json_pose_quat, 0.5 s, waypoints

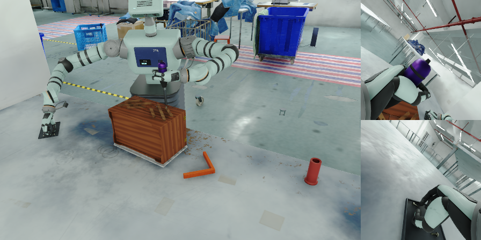R 561 -458 5, 12 13 -98, 99 -7 11, 4, tips 15 27 91, 15 51 92, 6 36 62. L 602 120 363, -33 -94 4, -94 33 0, 0, tips 14 -26 104, 16 -32 99, 5 -37 70. Base. Camera 1683 390 750, -86 -13 -49, -13 99 -4
{"right": {"position": [0.561, -0.458, 0.005], "rotation": [0.008, -0.726, -0.681, -0.089], "gripper": 0.004, "thumb": [0.015, 0.027, 0.091], "index": [0.015, 0.051, 0.092], "middle": [0.006, 0.036, 0.062]}, "left": {"position": [0.602, 0.120, 0.363], "rotation": [0.590, 0.400, -0.564, 0.417], "gripper": 0.000, "thumb": [0.014, -0.026, 0.104], "index": [0.016, -0.032, 0.099], "middle": [0.005, -0.037, 0.070]}, "base": [0.000, 0.000, 0.000]}

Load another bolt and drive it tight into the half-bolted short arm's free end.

{"right": {"position": [0.561, -0.473, 0.020], "thumb": [0.015, 0.028, 0.091], "middle": [0.005, 0.036, 0.062]}, "left": {"rotation": [0.589, 0.399, -0.565, 0.418], "thumb": [0.017, -0.046, 0.096], "index": [0.019, -0.018, 0.089], "middle": [0.005, -0.036, 0.062]}, "base": [0.000, -0.001, 0.001]}
